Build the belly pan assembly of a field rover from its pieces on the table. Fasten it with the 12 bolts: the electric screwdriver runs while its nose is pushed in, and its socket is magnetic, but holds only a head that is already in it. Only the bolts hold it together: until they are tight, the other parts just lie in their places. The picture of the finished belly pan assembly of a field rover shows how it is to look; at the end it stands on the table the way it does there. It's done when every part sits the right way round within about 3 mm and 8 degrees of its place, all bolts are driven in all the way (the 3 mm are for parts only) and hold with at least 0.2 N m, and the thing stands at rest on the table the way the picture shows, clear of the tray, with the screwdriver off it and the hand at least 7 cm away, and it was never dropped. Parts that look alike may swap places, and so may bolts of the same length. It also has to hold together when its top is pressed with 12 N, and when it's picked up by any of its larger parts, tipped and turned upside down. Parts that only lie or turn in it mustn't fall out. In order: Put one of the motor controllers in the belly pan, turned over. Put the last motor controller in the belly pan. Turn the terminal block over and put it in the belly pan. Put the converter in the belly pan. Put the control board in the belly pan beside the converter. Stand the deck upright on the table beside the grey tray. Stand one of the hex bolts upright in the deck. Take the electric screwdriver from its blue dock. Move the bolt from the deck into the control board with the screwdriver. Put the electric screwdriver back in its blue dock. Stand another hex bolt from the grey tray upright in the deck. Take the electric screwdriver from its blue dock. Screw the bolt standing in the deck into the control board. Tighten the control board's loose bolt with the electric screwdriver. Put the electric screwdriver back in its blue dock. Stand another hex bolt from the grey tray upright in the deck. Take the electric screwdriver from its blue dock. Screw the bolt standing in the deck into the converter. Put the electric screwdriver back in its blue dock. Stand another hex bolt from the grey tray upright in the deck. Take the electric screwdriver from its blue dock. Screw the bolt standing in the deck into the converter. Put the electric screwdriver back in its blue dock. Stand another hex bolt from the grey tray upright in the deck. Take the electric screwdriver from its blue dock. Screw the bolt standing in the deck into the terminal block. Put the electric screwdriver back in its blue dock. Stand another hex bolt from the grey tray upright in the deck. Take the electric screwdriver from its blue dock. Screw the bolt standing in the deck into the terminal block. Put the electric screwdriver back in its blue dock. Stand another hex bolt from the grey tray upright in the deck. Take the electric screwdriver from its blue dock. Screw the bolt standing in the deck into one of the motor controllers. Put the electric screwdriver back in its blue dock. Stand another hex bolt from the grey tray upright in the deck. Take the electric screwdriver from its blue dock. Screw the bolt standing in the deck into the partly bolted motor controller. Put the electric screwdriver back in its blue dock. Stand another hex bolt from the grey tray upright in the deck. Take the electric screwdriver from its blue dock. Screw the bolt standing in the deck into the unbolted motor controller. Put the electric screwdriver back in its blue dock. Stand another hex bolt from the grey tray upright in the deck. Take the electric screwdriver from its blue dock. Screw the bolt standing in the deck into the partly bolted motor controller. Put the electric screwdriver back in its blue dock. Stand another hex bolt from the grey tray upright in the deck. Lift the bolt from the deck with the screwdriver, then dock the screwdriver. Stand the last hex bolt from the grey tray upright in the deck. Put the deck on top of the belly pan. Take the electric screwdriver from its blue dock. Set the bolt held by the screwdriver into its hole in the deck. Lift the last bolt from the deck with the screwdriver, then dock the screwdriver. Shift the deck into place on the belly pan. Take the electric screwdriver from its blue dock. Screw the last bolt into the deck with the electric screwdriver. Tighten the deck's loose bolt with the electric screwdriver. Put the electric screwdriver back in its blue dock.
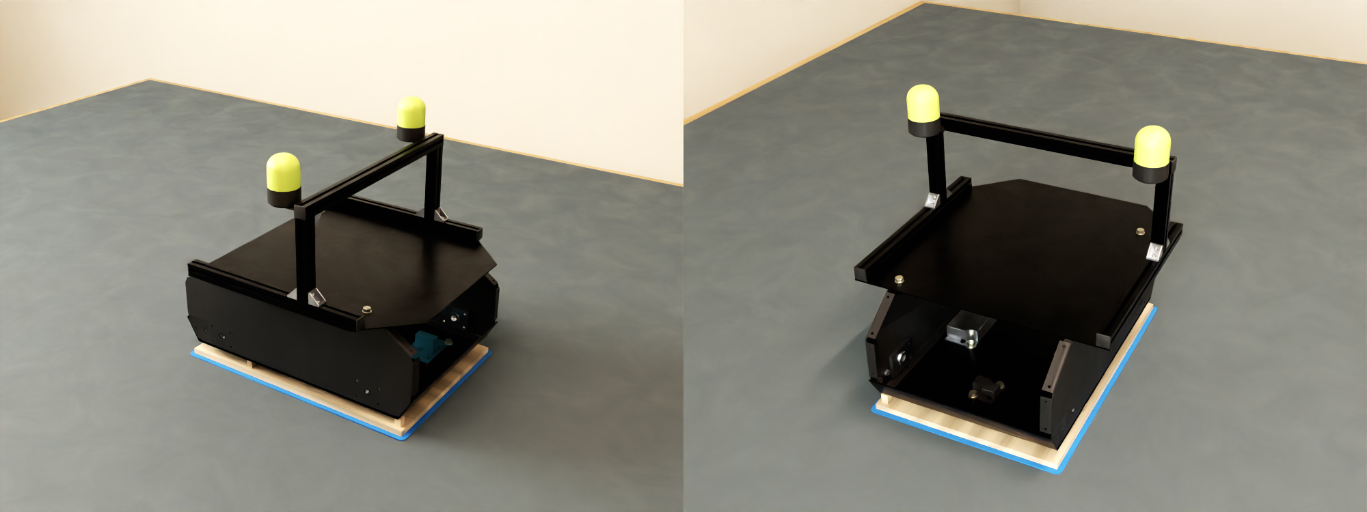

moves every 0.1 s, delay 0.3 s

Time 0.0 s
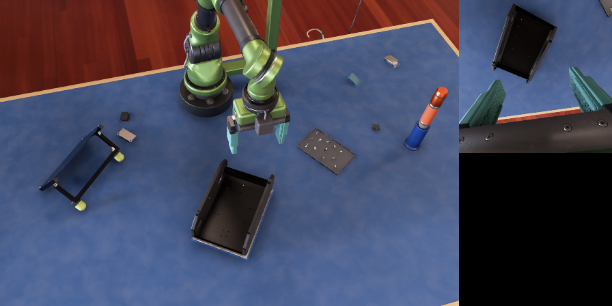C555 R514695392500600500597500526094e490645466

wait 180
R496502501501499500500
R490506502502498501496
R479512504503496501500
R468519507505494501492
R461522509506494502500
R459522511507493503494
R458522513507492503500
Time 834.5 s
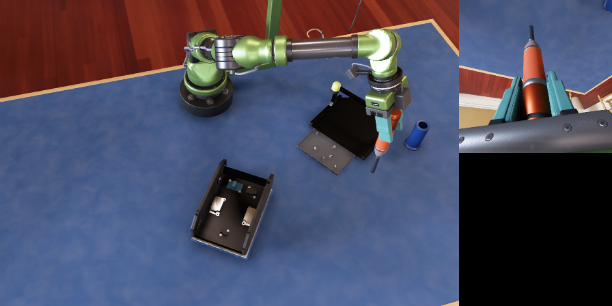C555 R594703406531592474563501577035e501669435

R536499532500490499500e531508513
R535498534499490499500
R534498535499491499500
R534499536500491499500
R533500536500491499500
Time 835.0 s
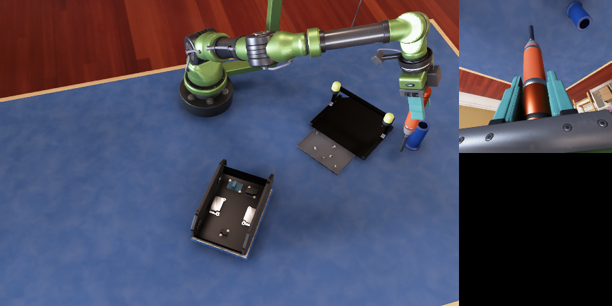C555 R615703423536591480548501588035e518673442

R530501534499491499500
R524505529500493499500
R516512520500495499500
R510519511500497500500e505511497
R506523503
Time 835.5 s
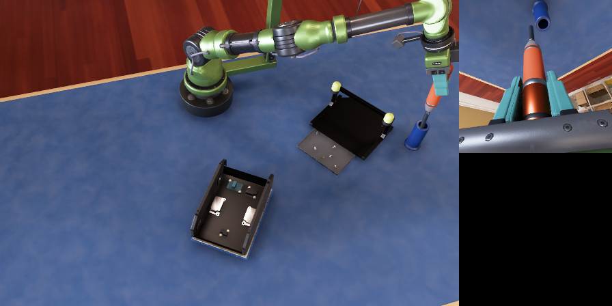C555 R632703442540591485532501595035e535676455

R504525499501500502500
R504524498501500504500
R506522500501500505500
R505518499501500504500
R504517499501500503500
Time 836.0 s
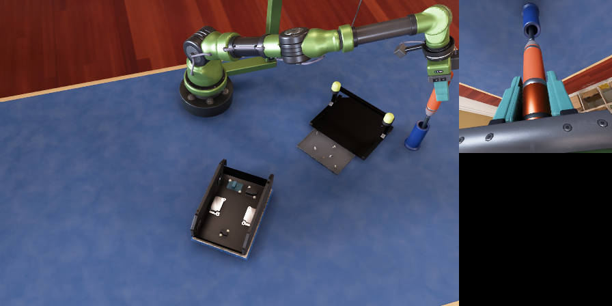C555 R637715446539591488529501596034e539682456

R502515499
R500512501
R499510500
R500510501
R500507500
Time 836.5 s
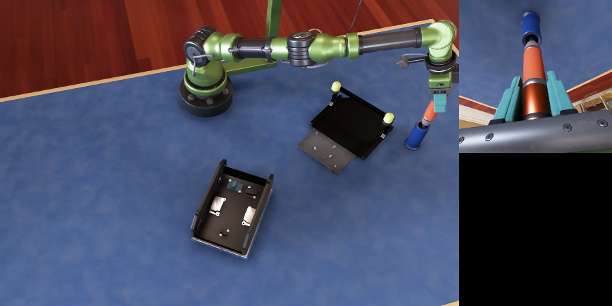C555 R639725446534594489529501596034e545688459

R500503499
hold
hold
R501500499
hold
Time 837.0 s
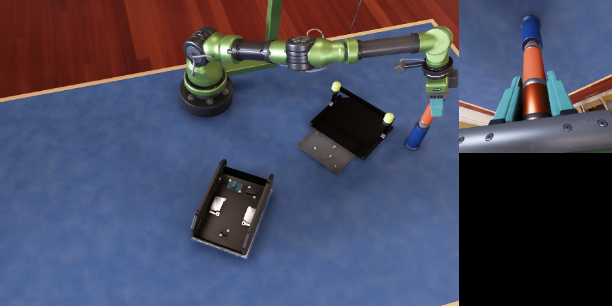C555 R639729446533594490529500596034e544689457

R501501499500500499517
hold
hold
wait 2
R501500500499500500500
R500500500
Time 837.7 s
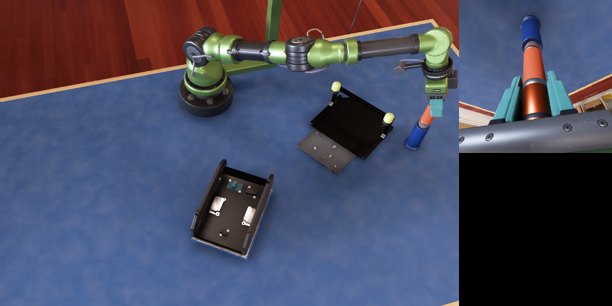C555 R639729446533594490529500596034e543690456

R500494501
R500485501
R497476502
R492471502
R489469503e493487500
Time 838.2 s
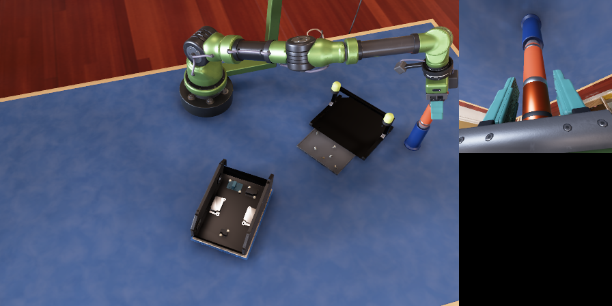C555 R639729446533594489529501596051e544689457

R488472503
R491482502
R496492501
hold
hold
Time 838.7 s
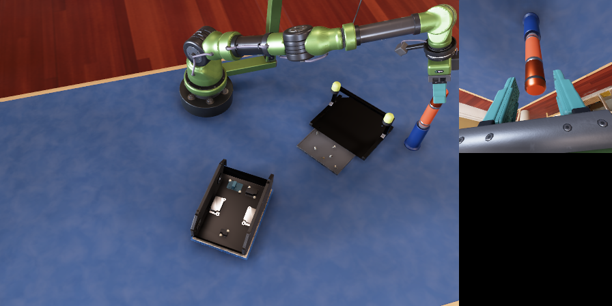C555 R635714447534594489529501596051e542683459

hold
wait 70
R495497498500501501500
R489492496501502502497
R480488492502504503507
R471486489502507504504
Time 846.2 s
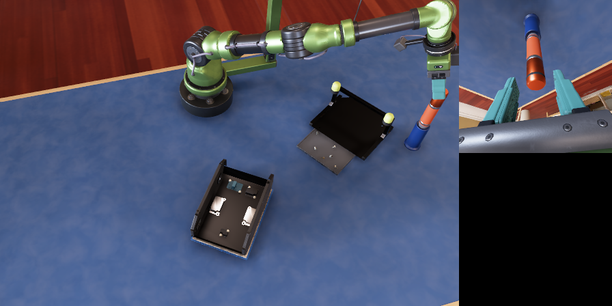C555 R634712447533594489529501596051e541681459

R464491486502509506500
R460498485503509507490
R459509485503509507494e471492475
R460519486503509507492
R463526487503509506500
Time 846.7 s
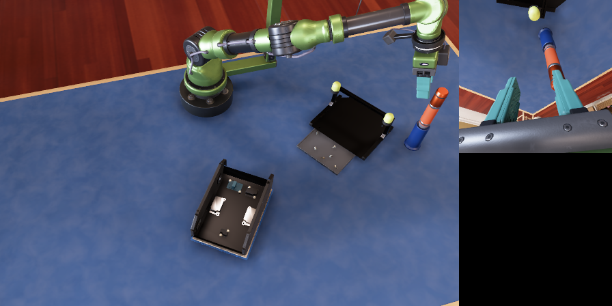C555 R621706443526596489539500592048e532675453

R465529489504509505500
R468531490504508505496
R470533491503507505494e479510480
R473536491503507505500
R475538492503506504500
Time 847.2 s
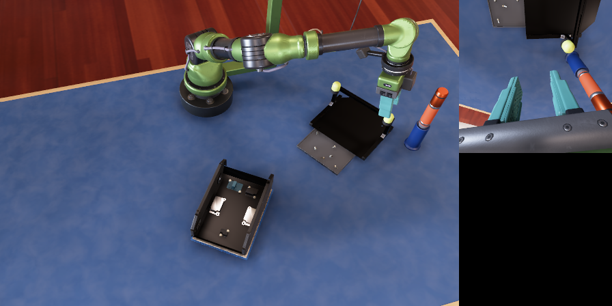C555 R598718435513599491555500583039e516672440

R477539493503505503500
R478540493503505503497e485519483
R480541493502505503500
R481541494502505503500
R483539496502504502500
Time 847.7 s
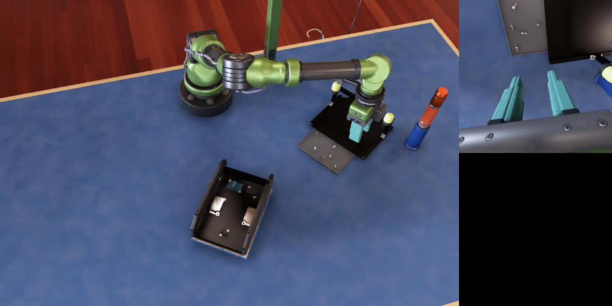C555 R584739430505600496564500576033e505679430

R485535497502503502500e491519489
R489527498
R494518499501502501503
R497509499
R499503500
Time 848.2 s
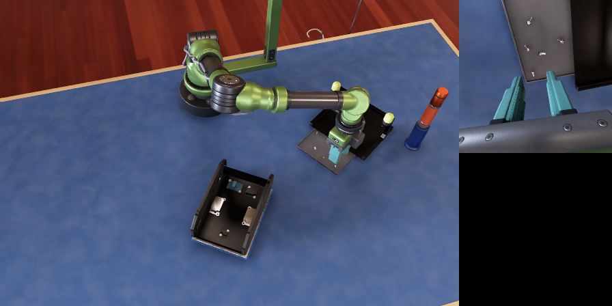C555 R575760428500600499570500571033e498689423

R500500500500500500496
hold
R500500500
R500500500500500500506
hold
hold
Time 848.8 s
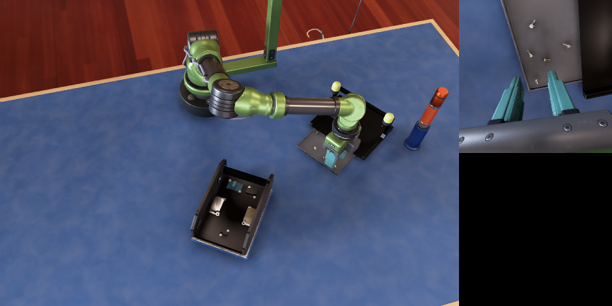C555 R574763427500600500571500570036e498692422

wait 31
R500500500500500500492
hold
hold
hold
hold
R500500500500500500492
hold
R500500500500500500493
hold
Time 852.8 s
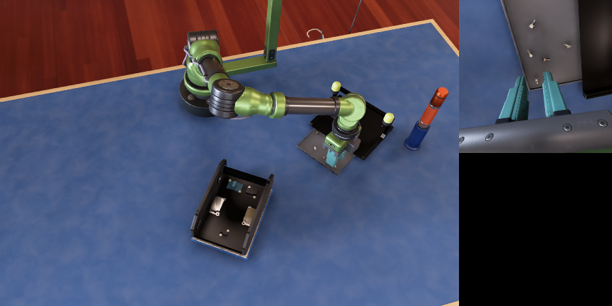C555 R574763427500600500571500570024e498692422

hold
R500501500
R500503501
R500506501
R500508502500499500500
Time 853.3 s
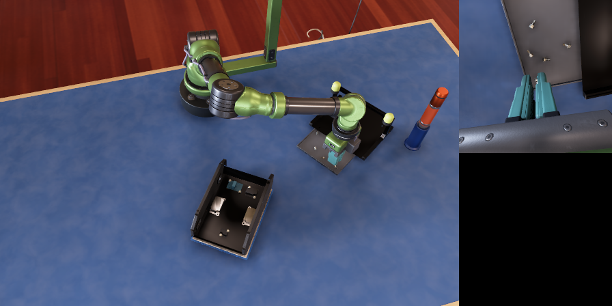C555 R574763427500600500571500570009e498692422

R500509503
R500510502
R500509500
R500505500
R500502500
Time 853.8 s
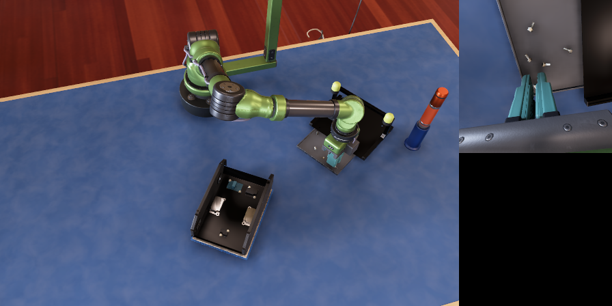C555 R574767428500600500571500571009e498693422

R499501499
R499501498500500500497
hold
R499500500500500500497
R499500500500500500497
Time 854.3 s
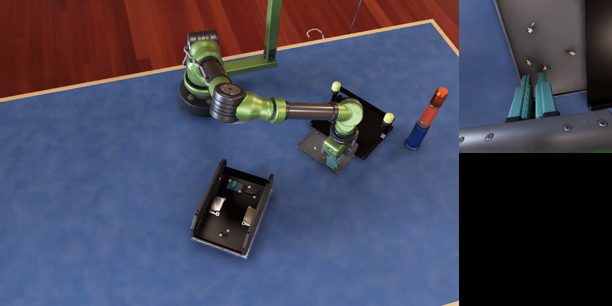C555 R574769428500600500571500571009e498695421

R500500500
hold
R500500500500500500497
hold
hold
hold
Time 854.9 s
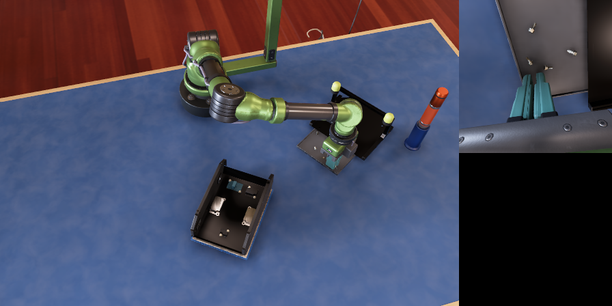C555 R574769428500600500570500571006e498695421

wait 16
R500498500
R500492501e499499500
R499485504503500503500
R497479512508500509500
R496475523514499515500
R493478534521499521500
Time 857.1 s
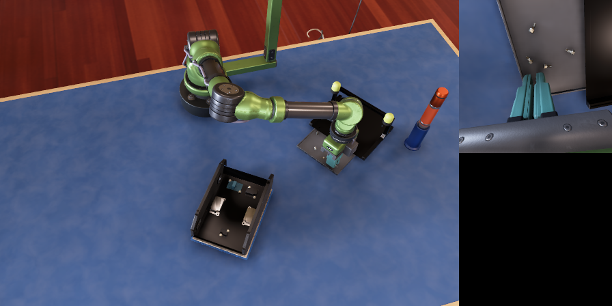C555 R573768428500600500571500571006e498694421

R492484540525499525500e540506514
R492491542526499527500
R492499542526499527500
R492506539526499527500
R493511533523499524500
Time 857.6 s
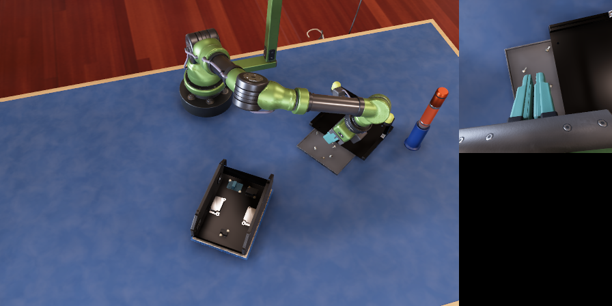C555 R570756444465587534569500572006e511691427

R496511523516499517500
R498509513509499510500
R499505506504500504500
R500502502
hold
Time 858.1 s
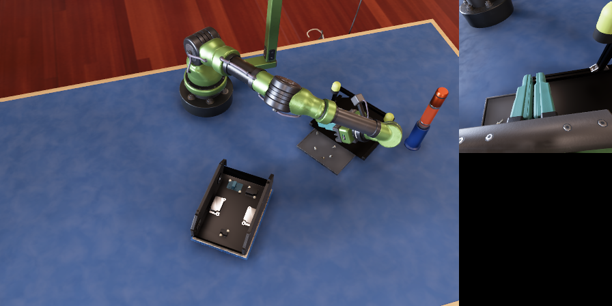C555 R567760462435547560568500573006e532704436

hold
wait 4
R499502500
R498505500
R499506500
R500505499500500501500
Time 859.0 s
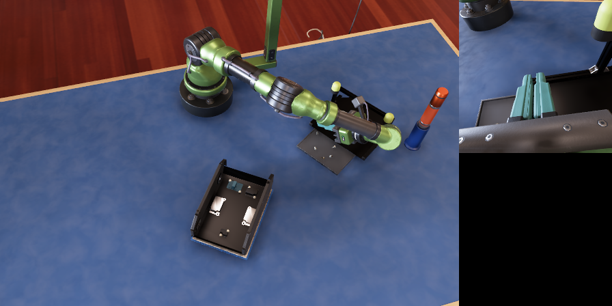C555 R567761462435544561568500573006e533706437

R500504499e504499504
R500503500
R500502500
R500502500
hold
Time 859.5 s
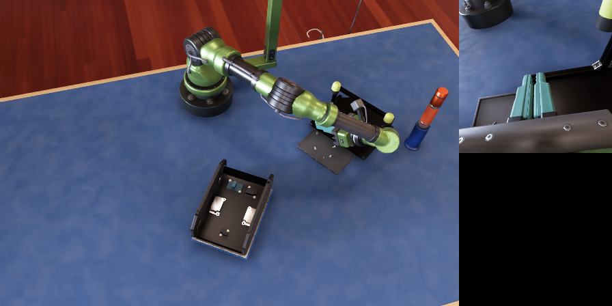C555 R566764462434544561568500573006e534707438

R500502500
hold
R500503500
hold
hold
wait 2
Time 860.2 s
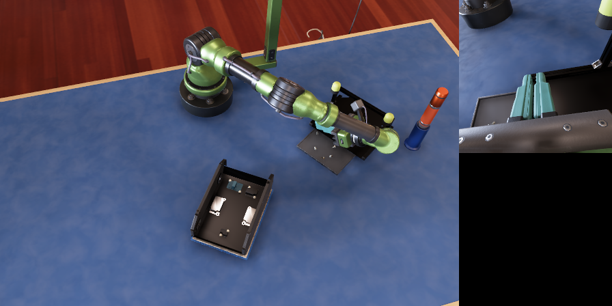C555 R567764462434543562568500573006e535707438

hold
hold
R499502499
R499499500
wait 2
R499500500
hold
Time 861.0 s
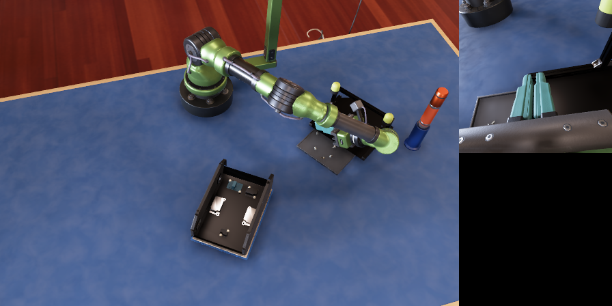C555 R566765462434544561568500573006e534707438

R500500499
hold
R501500500
hold
R501501500
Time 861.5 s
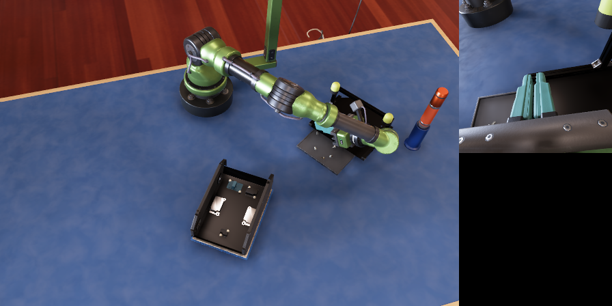C555 R566765462434544561568500573006e534707438

R501501501
hold
R500499501
R499500501
hold
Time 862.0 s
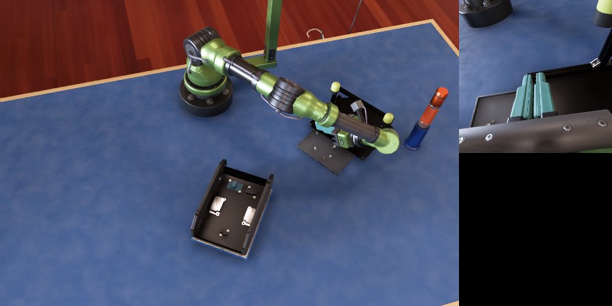C555 R567765462434544561568500573006e535707438

R500500499
R500500499
R500501500
hold
R500501500
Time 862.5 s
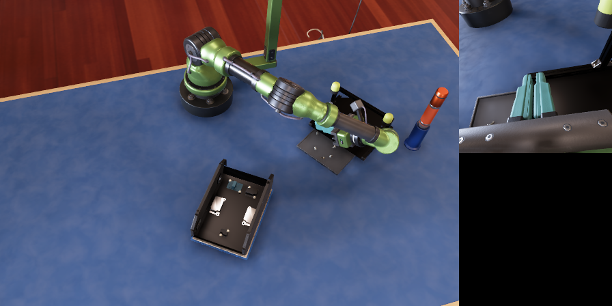C555 R566765462434544561568500573006e534707438

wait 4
R500500501
R501499502
hold
R500500501500500500515
R500500500500500500505
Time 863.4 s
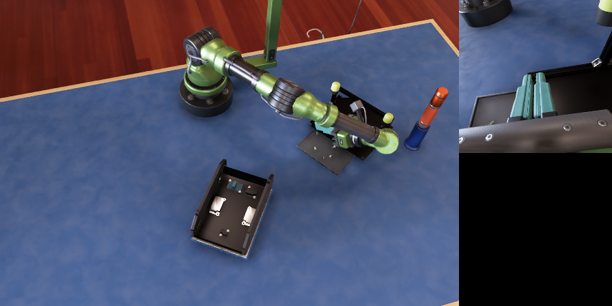C555 R566765462434544561568500573006e534708438

hold
hold
R500500500500500500492
R500500500500500500497
hold
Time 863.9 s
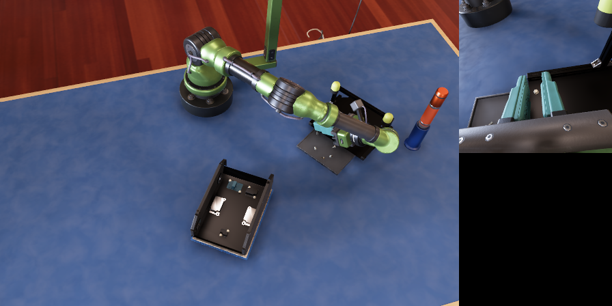C555 R567765463434544561568500573021e535707438

R500498500
R500496500
R500492500
R500489500500500500509
R500489500
